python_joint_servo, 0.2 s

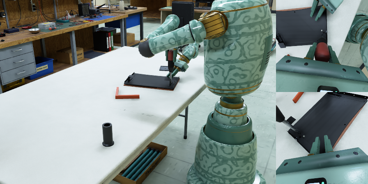R joints 85 41 -128 119 -7 -32 -85, 406 -57 30, 39 67 -64, 87 -50 0, 16. L joints 75 18 -74 119 126 -138 53, 360 33 170, 0 0 -100, -100 9 0, 36. Torso joints 296. Base. Camera -322 1530 648, 48 -79 -38, -86 -51 -2
right.servo_j([1.483, 0.711, -2.238, 2.070, -0.114, -0.557, -1.478])
right.gripper.move(0.016)
left.servo_j([1.313, 0.310, -1.292, 2.077, 2.202, -2.406, 0.919])
left.gripper.move(0.036)
torso.move(0.296)
base.move(0.000, 0.000, 0.000)

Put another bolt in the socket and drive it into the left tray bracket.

right.servo_j([1.483, 0.706, -2.242, 2.065, -0.108, -0.558, -1.478])
left.servo_j([1.303, 0.310, -1.292, 2.075, 2.191, -2.404, 0.913])
left.gripper.move(0.026)
